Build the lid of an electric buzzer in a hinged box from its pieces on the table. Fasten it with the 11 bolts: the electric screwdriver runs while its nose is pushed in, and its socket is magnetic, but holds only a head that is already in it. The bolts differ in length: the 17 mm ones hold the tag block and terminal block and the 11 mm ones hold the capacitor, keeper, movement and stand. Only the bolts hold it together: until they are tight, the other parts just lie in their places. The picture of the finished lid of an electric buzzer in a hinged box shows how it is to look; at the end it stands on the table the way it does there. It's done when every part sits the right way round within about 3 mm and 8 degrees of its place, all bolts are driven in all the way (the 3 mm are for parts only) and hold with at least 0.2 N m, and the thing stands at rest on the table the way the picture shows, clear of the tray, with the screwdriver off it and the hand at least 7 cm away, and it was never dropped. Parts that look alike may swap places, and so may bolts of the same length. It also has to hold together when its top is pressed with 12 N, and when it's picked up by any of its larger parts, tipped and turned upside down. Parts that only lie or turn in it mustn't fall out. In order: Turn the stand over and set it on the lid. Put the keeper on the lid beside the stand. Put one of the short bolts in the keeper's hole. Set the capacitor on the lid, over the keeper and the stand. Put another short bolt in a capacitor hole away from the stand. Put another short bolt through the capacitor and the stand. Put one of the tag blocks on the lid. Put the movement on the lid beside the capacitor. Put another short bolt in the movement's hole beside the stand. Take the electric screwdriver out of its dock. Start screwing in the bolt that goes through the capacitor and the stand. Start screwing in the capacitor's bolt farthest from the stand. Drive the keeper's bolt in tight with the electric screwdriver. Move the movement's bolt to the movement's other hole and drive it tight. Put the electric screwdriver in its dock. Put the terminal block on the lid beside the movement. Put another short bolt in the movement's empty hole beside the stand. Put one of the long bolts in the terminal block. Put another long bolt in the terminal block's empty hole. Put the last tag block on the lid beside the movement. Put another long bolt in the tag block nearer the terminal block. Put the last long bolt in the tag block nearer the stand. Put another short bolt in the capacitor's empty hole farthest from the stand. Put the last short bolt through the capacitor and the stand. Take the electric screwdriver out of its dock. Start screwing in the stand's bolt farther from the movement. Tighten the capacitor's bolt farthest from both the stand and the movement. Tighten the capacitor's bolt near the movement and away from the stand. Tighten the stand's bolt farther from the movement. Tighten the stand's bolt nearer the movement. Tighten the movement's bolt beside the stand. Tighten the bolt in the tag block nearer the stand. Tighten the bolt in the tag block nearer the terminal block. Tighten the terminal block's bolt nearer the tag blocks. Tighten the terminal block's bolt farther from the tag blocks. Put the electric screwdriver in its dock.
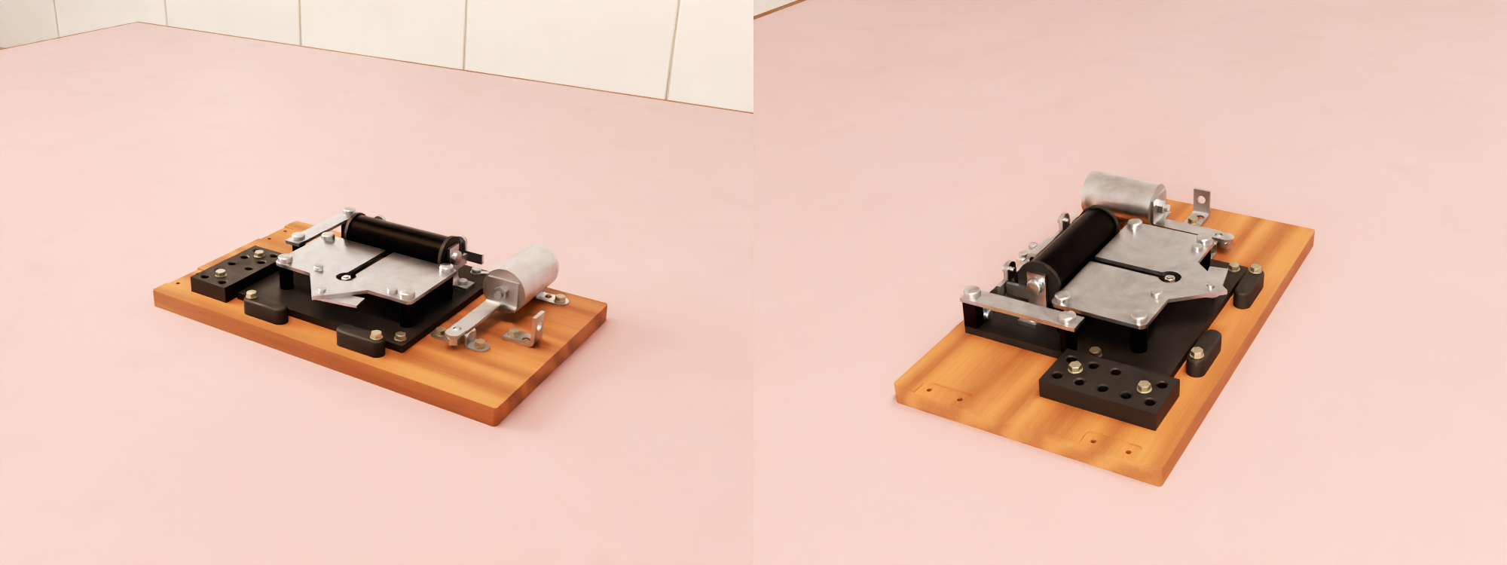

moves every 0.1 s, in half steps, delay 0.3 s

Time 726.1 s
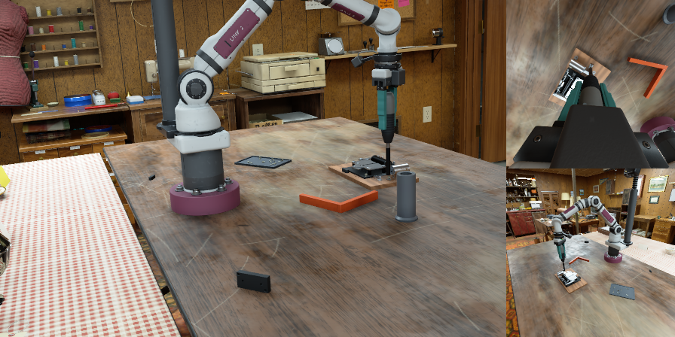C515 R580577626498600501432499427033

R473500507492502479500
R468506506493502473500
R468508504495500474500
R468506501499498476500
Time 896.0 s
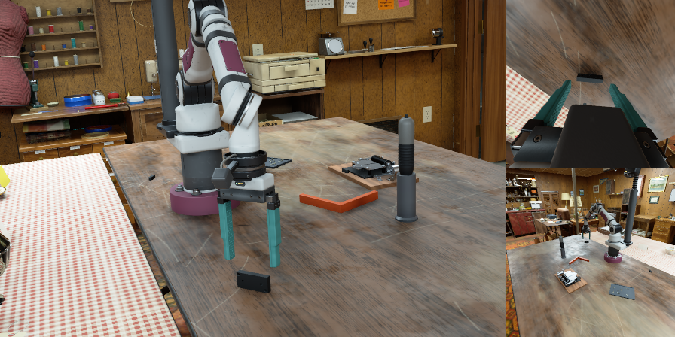C515 R493601484500600498586498449076

R505500506475500516500
R504500505476500515500
R504500505479500513500
R504500505481500511500
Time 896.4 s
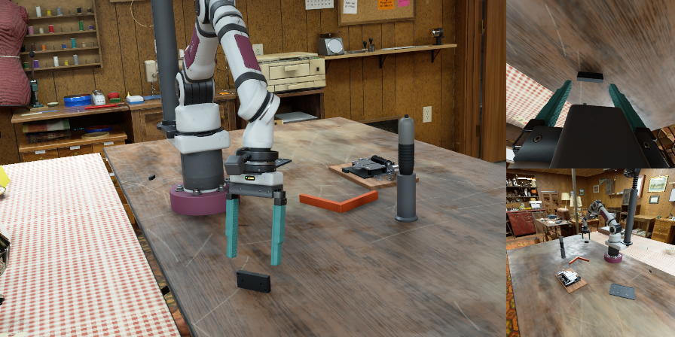C515 R494601485489597480586499449074

R504500505481500511500
R504500505481500511500
R502500506481500511500
R501502504481500511500
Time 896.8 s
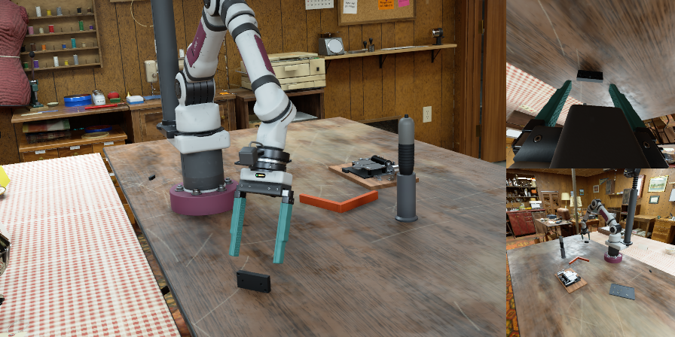C515 R494601486480592465586499449074

R501502504479500513500
R501502504478502514500
R502502503475502513500
R502502503472500516500
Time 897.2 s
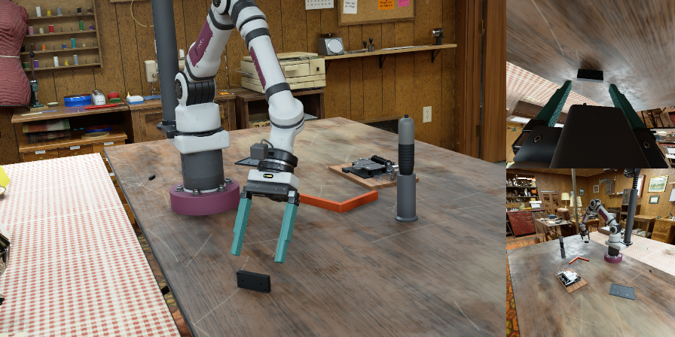C515 R495601487473584453586499450074

R502502503470500517500
R504502505470500517500
R502502503473500515500
R501502502479500513500
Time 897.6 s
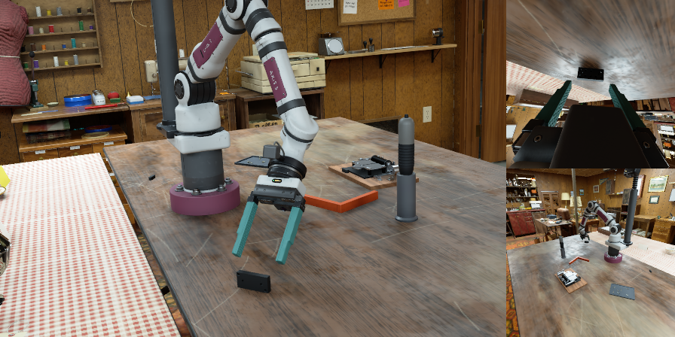C515 R495602488464570438586499449074

R501502502484500509500
R500502503489500505500
R500502503495500504500
hold
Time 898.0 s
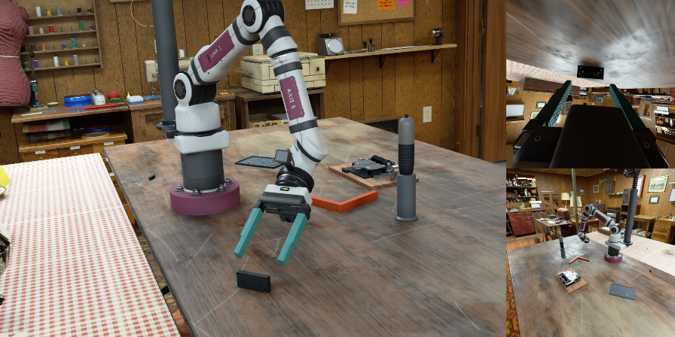C515 R496602489458555428586499449074

hold
hold
hold
hold
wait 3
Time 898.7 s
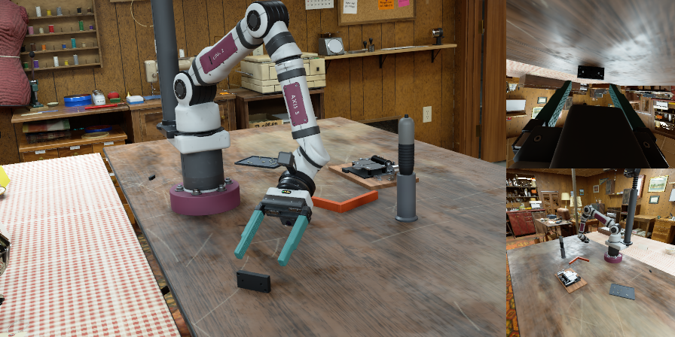C515 R496602489457550425586499450074

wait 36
R500500500500502497500
R499500498502504496460
R499500498503508490460
R499498498504512485460
R497498500507518480460
R497498500508522477468
R496498498508524474500
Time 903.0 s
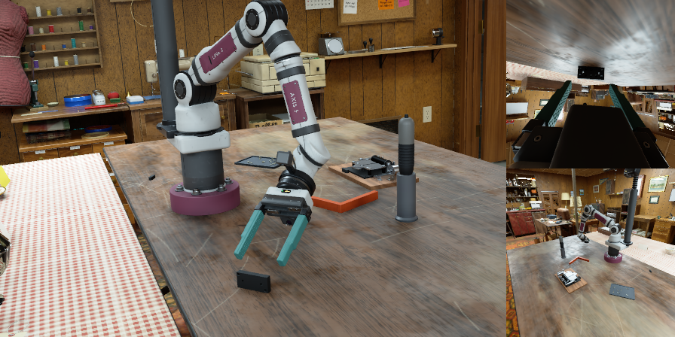C515 R496602489456553427585496447070

R496498498507524472500
R496500498507524472500
R496500498510524473500
R497500500510524473500
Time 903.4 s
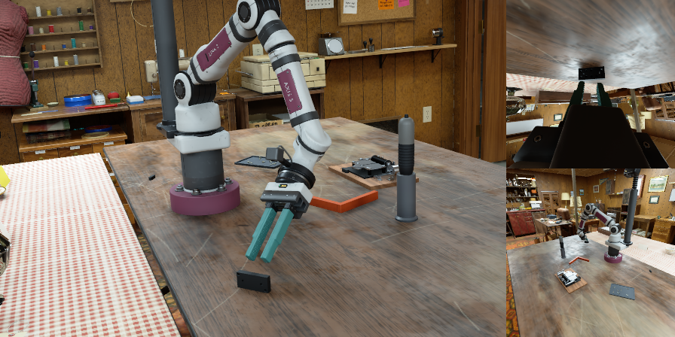C515 R495602489456564437574486434023

R497500500508524474500
R495500496508524474500
R496500495508524474500
R496502498508524474500
